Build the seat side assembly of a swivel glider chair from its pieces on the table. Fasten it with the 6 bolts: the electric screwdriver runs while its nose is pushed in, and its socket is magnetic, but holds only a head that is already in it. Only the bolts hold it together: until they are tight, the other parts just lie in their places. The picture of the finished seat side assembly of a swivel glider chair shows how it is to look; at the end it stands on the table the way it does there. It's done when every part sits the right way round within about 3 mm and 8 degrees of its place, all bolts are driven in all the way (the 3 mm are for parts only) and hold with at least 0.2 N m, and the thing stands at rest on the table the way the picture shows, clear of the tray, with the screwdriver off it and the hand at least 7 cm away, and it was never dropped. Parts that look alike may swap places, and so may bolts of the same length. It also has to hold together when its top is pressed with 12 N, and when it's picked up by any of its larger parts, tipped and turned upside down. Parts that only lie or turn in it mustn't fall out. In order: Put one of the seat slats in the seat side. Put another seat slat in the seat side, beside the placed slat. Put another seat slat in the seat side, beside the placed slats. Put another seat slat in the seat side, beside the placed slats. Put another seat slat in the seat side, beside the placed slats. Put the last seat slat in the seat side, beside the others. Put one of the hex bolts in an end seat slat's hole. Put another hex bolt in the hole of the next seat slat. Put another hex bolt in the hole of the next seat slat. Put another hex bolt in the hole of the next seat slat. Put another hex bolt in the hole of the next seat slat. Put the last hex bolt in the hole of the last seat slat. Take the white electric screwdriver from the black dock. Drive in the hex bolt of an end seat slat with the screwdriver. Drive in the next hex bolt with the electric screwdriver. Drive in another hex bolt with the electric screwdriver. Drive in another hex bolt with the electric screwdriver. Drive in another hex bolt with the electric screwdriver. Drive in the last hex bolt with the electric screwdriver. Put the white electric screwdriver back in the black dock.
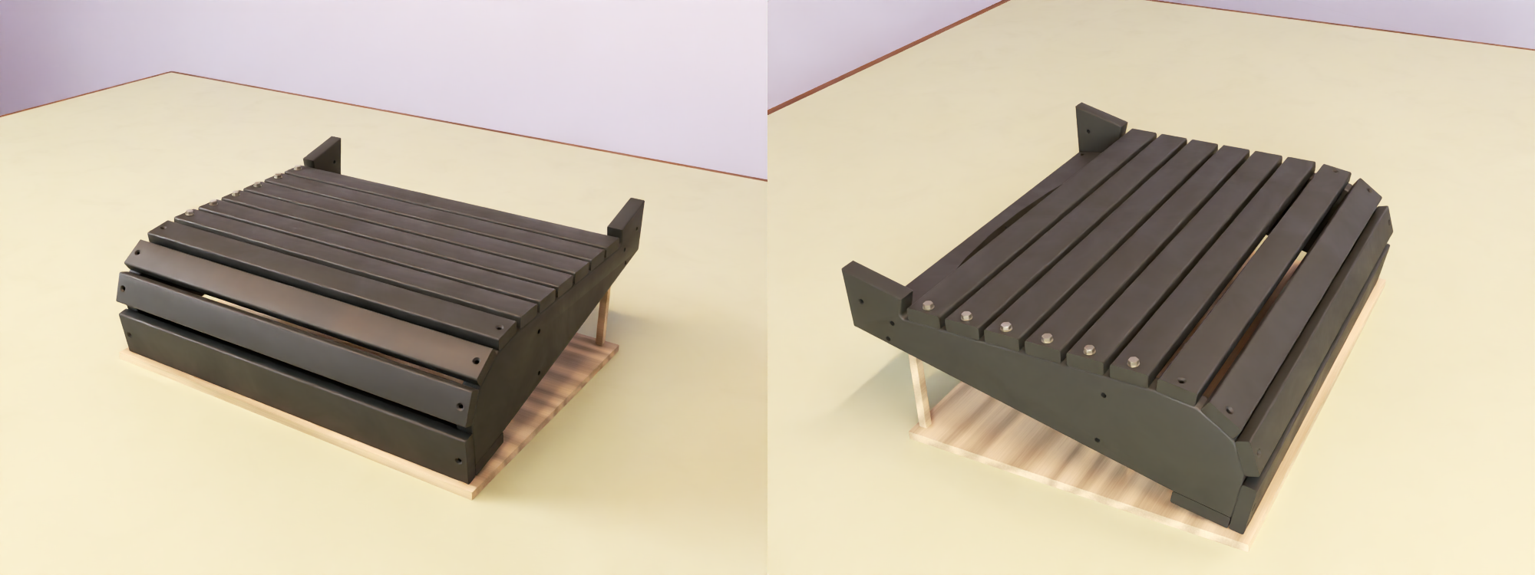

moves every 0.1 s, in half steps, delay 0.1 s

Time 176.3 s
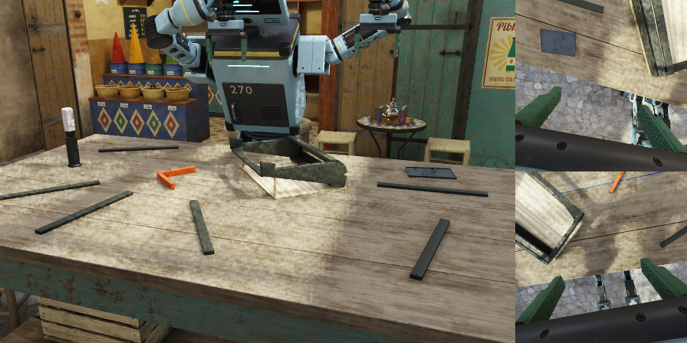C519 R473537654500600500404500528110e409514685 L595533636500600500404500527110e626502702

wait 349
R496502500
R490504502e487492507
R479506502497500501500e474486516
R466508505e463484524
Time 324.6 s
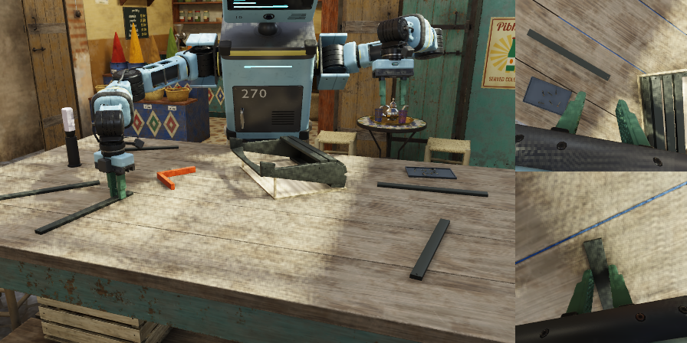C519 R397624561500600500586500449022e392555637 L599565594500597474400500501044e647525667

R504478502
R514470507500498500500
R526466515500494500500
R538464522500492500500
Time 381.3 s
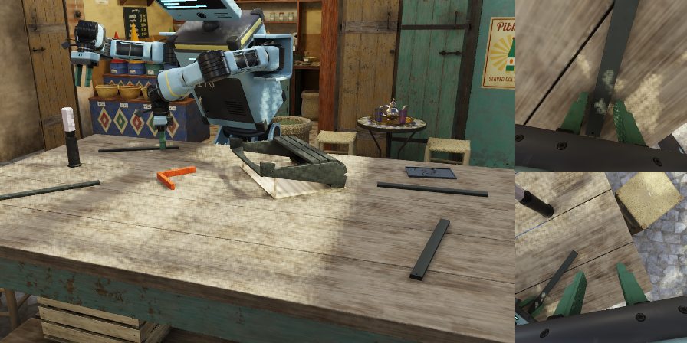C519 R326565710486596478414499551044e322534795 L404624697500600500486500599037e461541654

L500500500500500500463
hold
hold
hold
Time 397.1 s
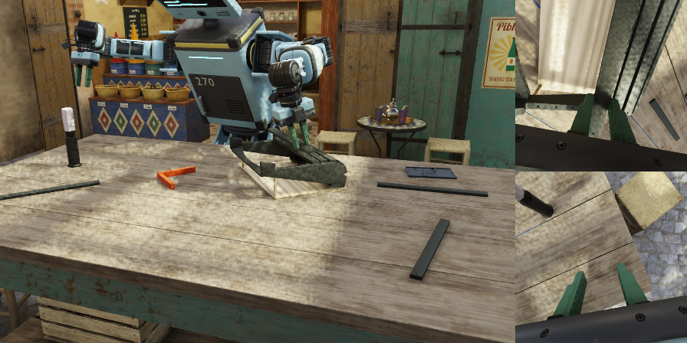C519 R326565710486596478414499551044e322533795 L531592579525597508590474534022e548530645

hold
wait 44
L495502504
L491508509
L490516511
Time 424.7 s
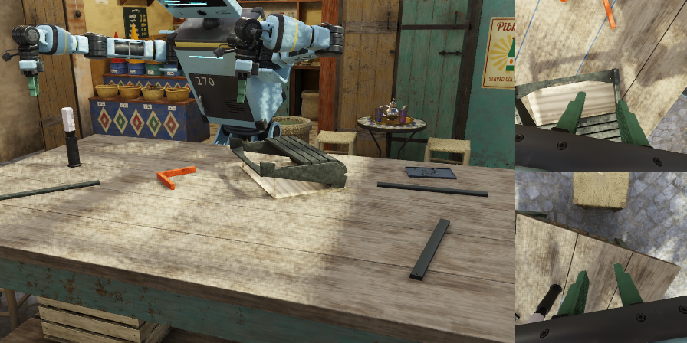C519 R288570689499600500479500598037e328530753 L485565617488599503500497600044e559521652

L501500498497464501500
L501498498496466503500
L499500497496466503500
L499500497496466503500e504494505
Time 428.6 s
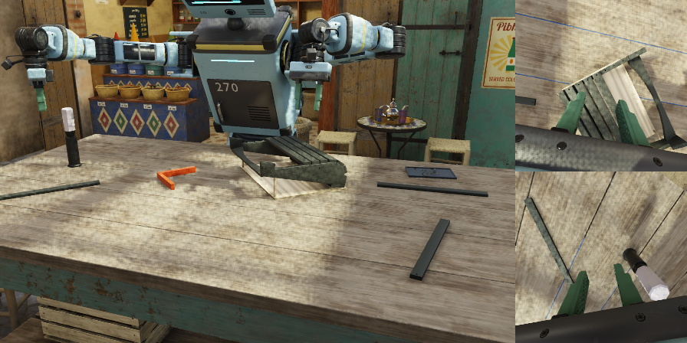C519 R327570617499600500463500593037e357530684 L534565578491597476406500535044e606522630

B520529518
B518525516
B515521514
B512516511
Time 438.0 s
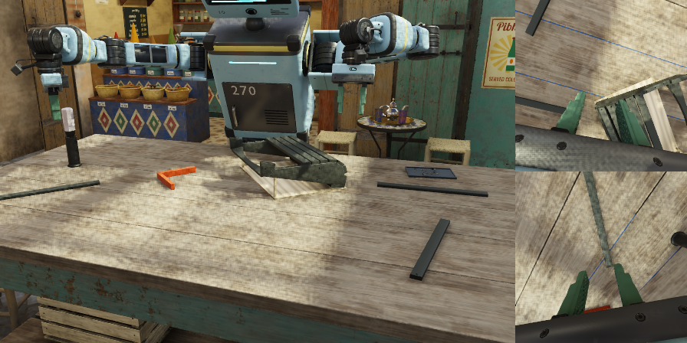C519 R352570582499600500455500589037e374530654 L562565562493597475403500526044e627522622

R502512501
R501522503
R502534505
R507552508
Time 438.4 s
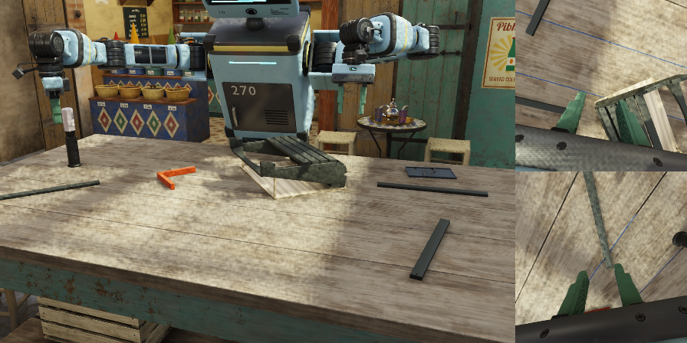C519 R353574583499600500455500589037e373531655 L562565562493597475403500526044e627522622

R512566508
R513576509
R515582510
R514588512e491534518
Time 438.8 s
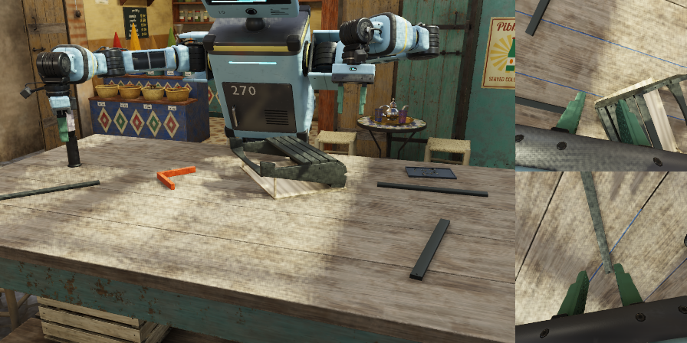C519 R355587584499600500454499589037e370539659 L562565562493597475403500526044e627522622

R513588509
R512580511
R512574513
R509556509
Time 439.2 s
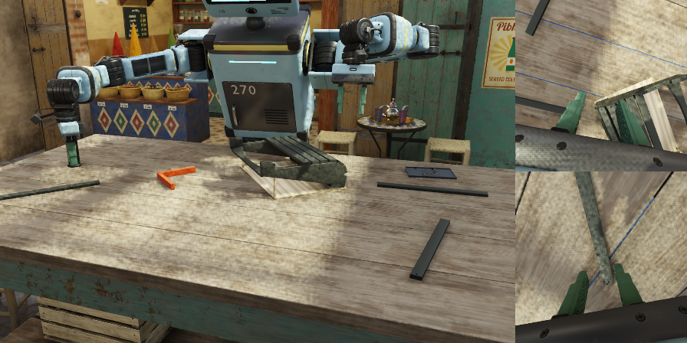C519 R358608587499600500454499589037e369547662 L562565562493597475403500526044e627521622

R508544506
R507528504
R504518505
hold
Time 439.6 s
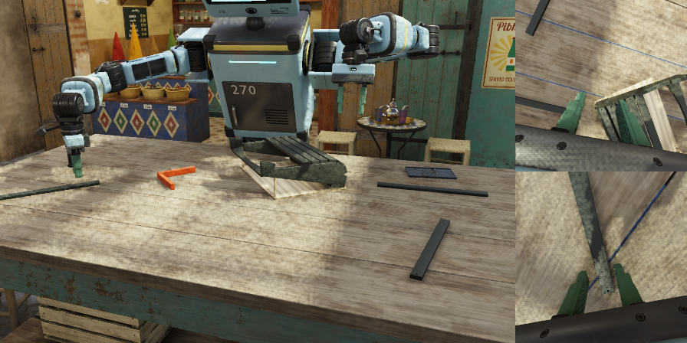C519 R360616588499600500454500589037e369551664 L562565562493597475403500526044e627521622

hold
hold
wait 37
R500504500
R498510499
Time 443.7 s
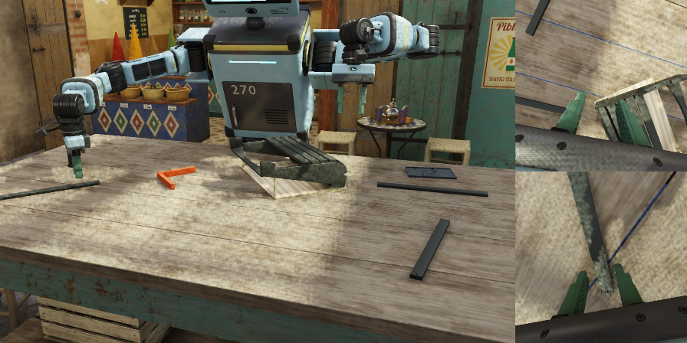C519 R360617588499600500454500589037e369552664 L562565562493597475403500526044e627521622

R499516497
R501520498
R500522500
R497522501
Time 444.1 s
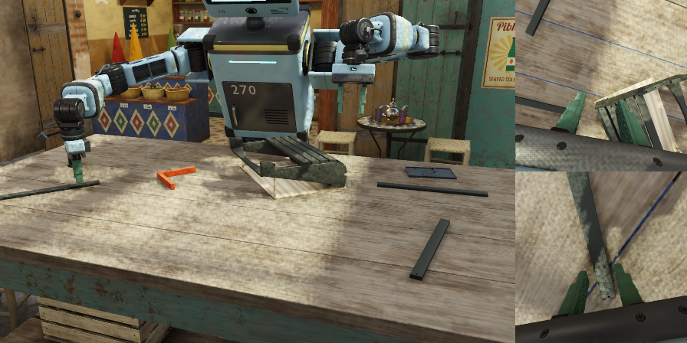C519 R360620588499600500454500589037e370553663 L562565562493597475403500526044e627521622

R498518499
R498512499
R498506499
R500502500e498494499
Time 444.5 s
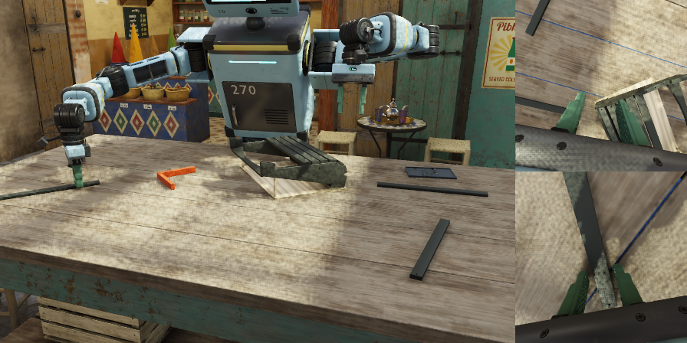C519 R359624588499600500454500589037e371555663 L562565562493597475403500526044e627521622

hold
hold
R500500500500500500463
hold
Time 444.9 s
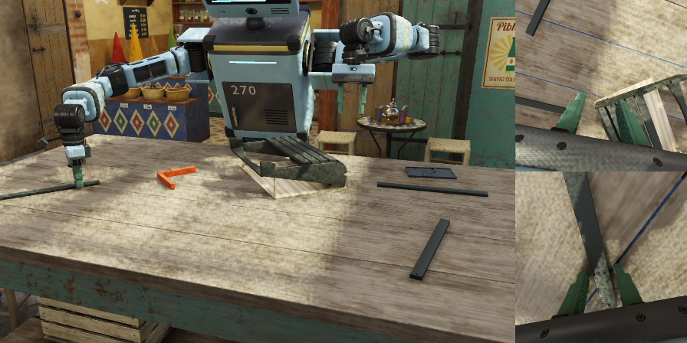C519 R359624588499600500454500589037e370554663 L562565562493597475403500526044e627522622

R500500500
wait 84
R500496500
R500490500
R501480498498498499500
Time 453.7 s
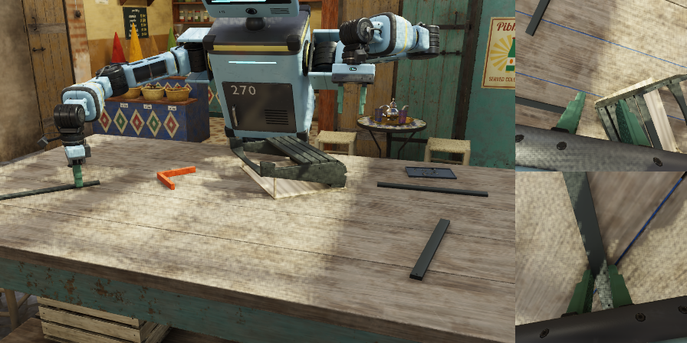C519 R359624588499600500454499589022e370554663 L562565562493597475403500526044e627522622

R503474499498496499500
R504472502500492500500
R508470502500486500500
R511472501500480500500
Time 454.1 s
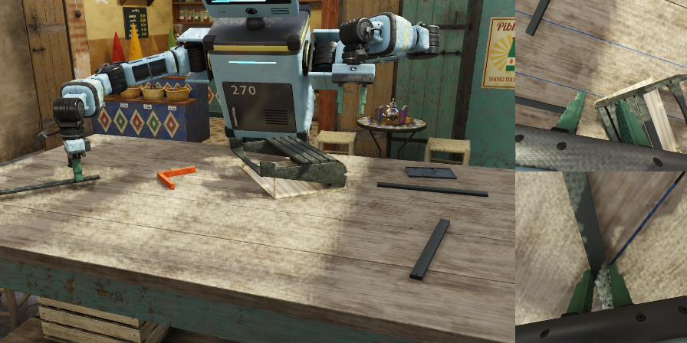C519 R360619588500600500451500587022e369552664 L562565562493597475403500526044e627522622

R513476500501474498500
R515482501499468497500
R517488502498466499500
R516492504500464500500
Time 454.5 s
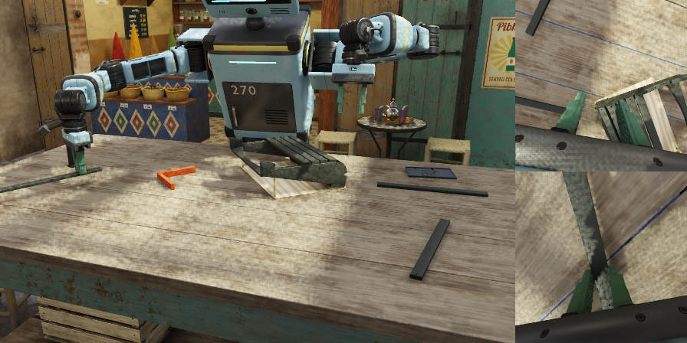C519 R363613588501600499435501576022e368550665 L562565562493597475403500526044e627522622

R519492503498464499500
R520494501499464497500
R520494501499464497500e497492501
R520492501498464499500
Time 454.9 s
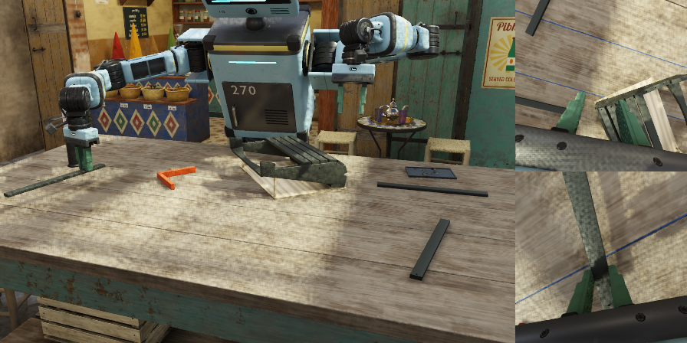C519 R367612589502600499417502555022e368550666 L562565562493597475403500526044e627522622

R519490503498464499500
R517492502498462499500
R517494502496464498500
R517492502496464498500
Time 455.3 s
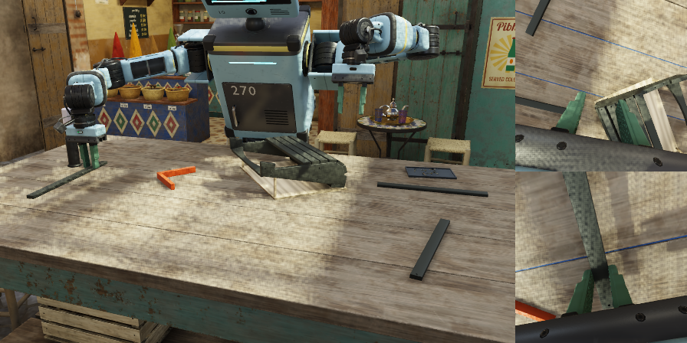C519 R371610589504600499406504533022e367549666 L562565562493597475403500526044e627522622

R517490502498466499500
R518490500498466499500
R520492501496464498500
R519492503496464498500
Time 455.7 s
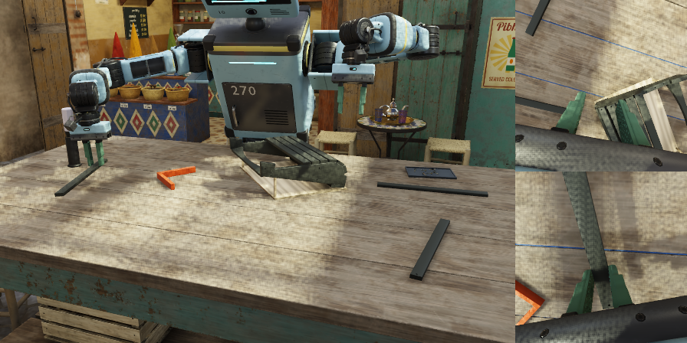C519 R375608590505600499400505502022e367549667 L562565562493597475403500526044e627522622

R519494503496464498500e499492502
R517494502496464498500
R518492500496464498500
R519494503498464499500
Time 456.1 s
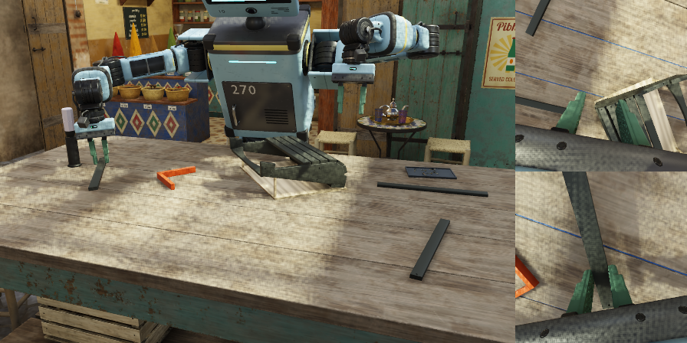C519 R379607590507600498404506474022e366547667 L562565562493597475403500526044e627521622

R519492503496464498500
R519492503496464498500
R517492502496464498500
R518492500496464498500
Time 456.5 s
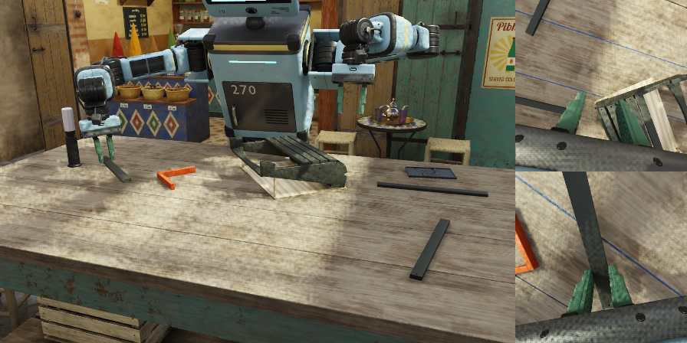C519 R382605591508600498413506451022e366548668 L562565562493597475403500526044e627521622

R519490503496464498500
R519490503496464498500
R517490502495466497500e497492501
R520492501495466497500
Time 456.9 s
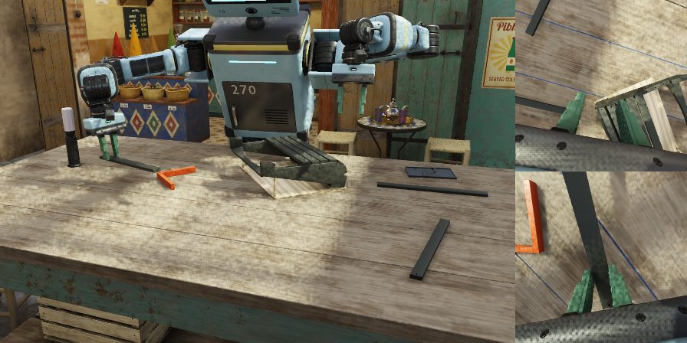C519 R387603591510599498433505426022e366547667 L562565562493597475403500526044e627521622

R518492500494464499500
R520492501496462500500
R519494503496464498500
R519492503495464497500
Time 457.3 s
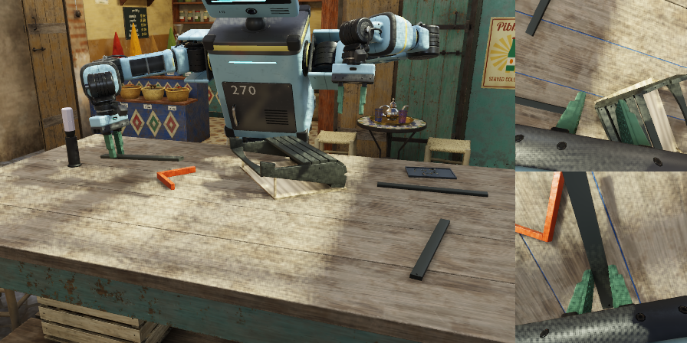C519 R391602591511599497456503410022e366547667 L562565562493597475403500526044e627522622

R519492503494464499500
R519490503494464499500
R517492502495464497500
R517492502495464497500
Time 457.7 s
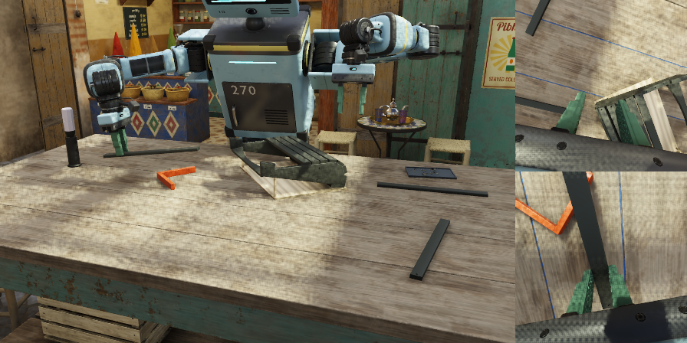C519 R395600592513599497483499402022e366547667 L562565562493597475403500526044e627522622

R519492503494464499500e500492496
R520492501494466499500
R518492500495466497500
R517492502495464497500
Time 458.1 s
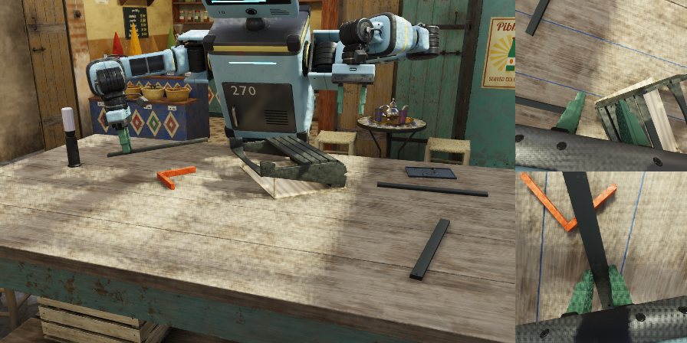C519 R399598592515599496510495401022e366546667 L562565562493597475403500526044e627522622

R517492502494466499500
R517492502494466499500
R519492503494464499500
R519492503494464499500
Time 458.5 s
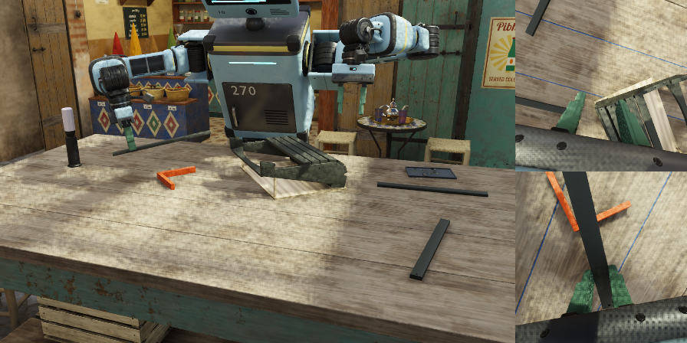C519 R403597593517599496537490407022e367546666 L562565562493597475403500526044e627522622

R520492501494466499500
R520492501494464499500
R519494503494464499500e503492495
R517494502494464499500
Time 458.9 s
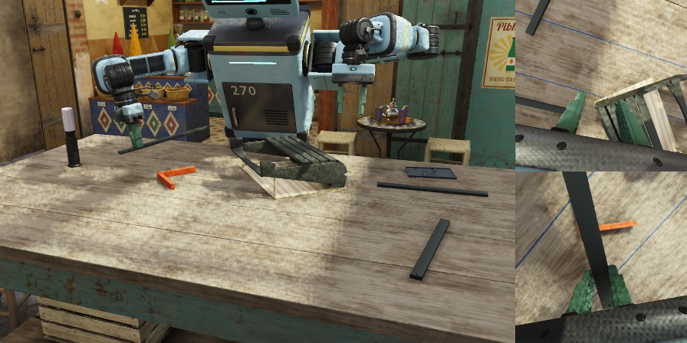C519 R407595593518598496561486422022e367546666 L562565562493597475403500526044e627522622

R518492500494464499500
R519494503494464499500
R519492503492466498500
R519490503492466498500
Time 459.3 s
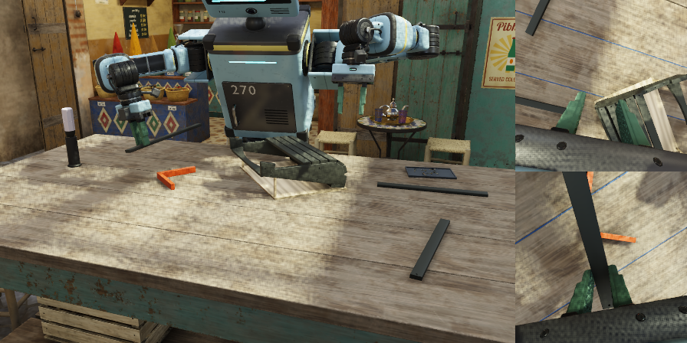C519 R411594594519598496580482443022e368545665 L562565562493597475403500526044e627521622

R517492502494466499500
R517494502494468499500
R515494501494470499500
R513494500496476500500
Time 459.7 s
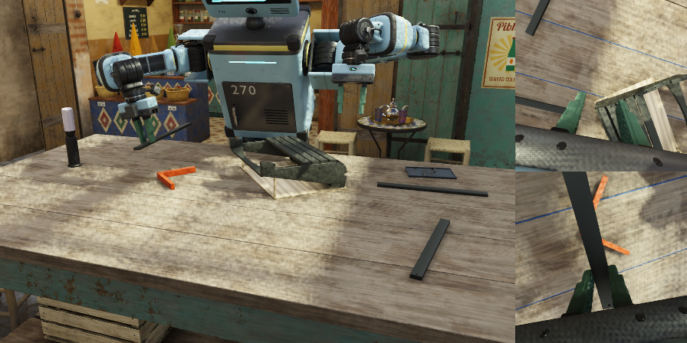C519 R415592594521598496592479466022e368546664 L562565562493597475403500526044e627521622

R509496500498482499500
R506496501498488499500
R504498500498494499500
hold
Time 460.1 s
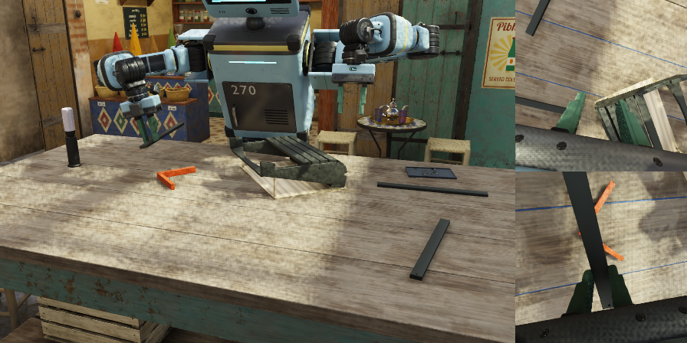C519 R417591594522598496596478481022e369546663 L562565562493597475403500526044e627521622

hold
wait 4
B499502503
B497507515
R502498501 B493515532
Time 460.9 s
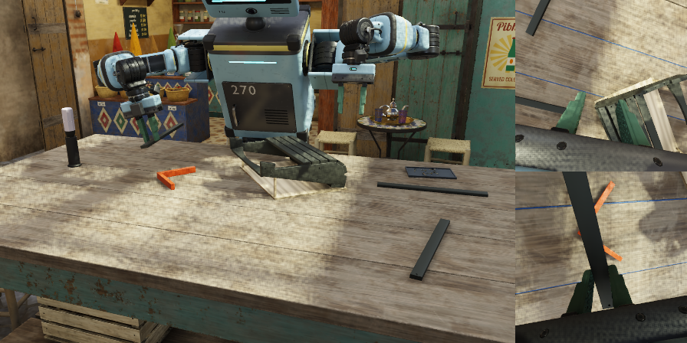C519 R418591594522597496596478482022e369546663 L562565562493597475403500526044e628521622

B489523546
B486527554
B486528556
B487526552
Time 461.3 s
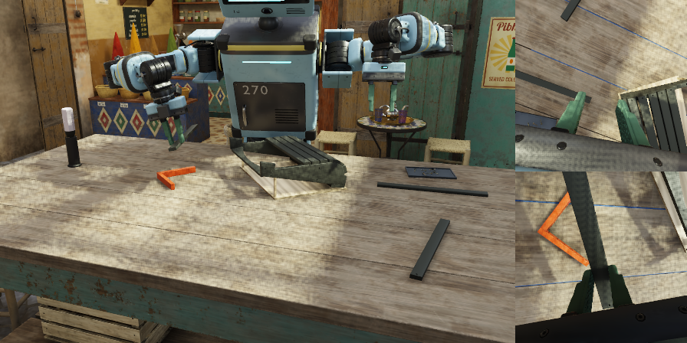C519 R443591585522597499597478494022e385546648 L590565573496597475401500513044e647521640

B490520540
B494512525
B498505511
B499505511
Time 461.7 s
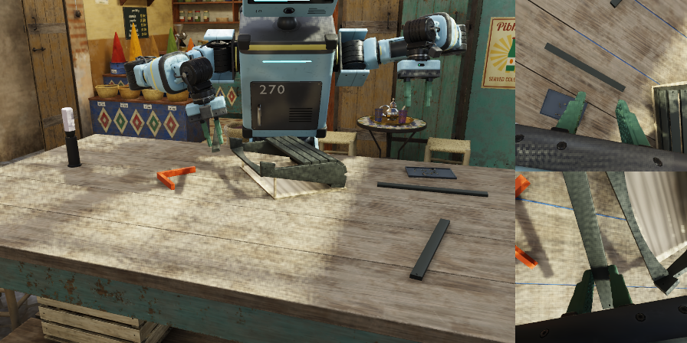C519 R469591581522598502597478507022e403546635 L617565587499597474400499501044e664522661

B498512524
B496521539
B494527549
B494530554
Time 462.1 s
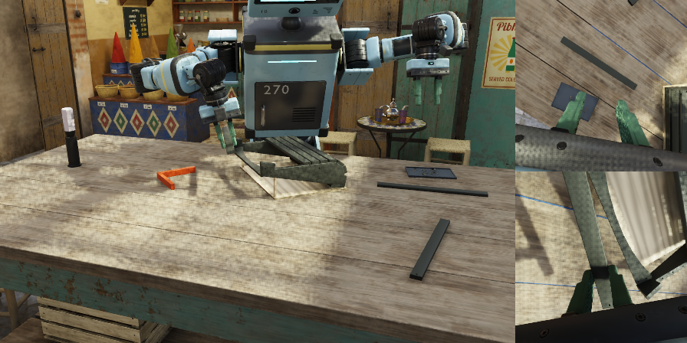C519 R482591578523597503596477513022e414546628 L629565594502597475400500494044e672521672

B494528552
B495524544
B496518533
B498509518
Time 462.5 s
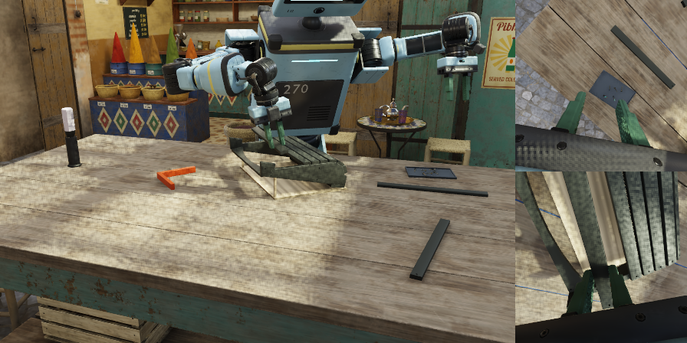C519 R516591576521598507593478528022e440546614 L659565615505597475402500478044e688521698

hold
hold
hold
hold
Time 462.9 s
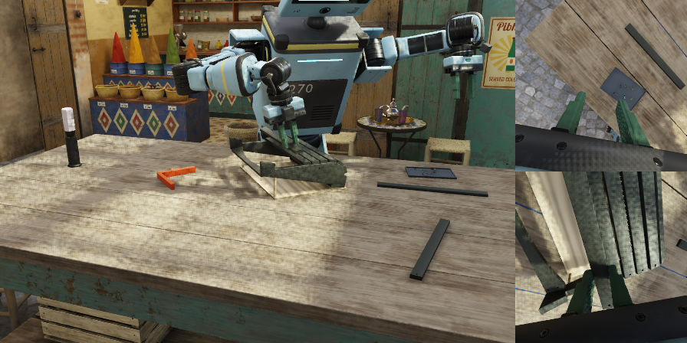C519 R522591576521598507592478531022e446546612 L663565620506597475403500475044e691521704

hold
hold
hold
hold
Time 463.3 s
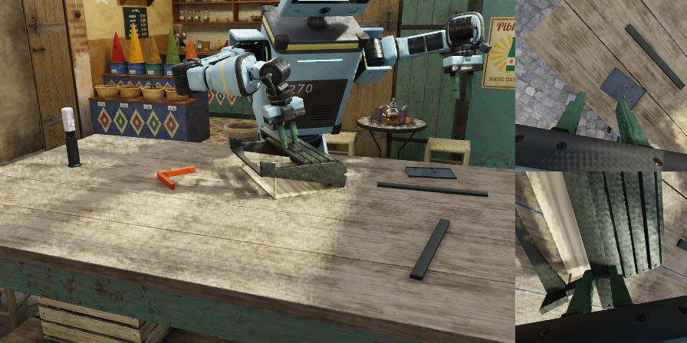C519 R522591576521598507592478531022e446546612 L664565620506597475403500475044e691521704

hold
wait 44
R498504504
R498508508
R499516511502498501500
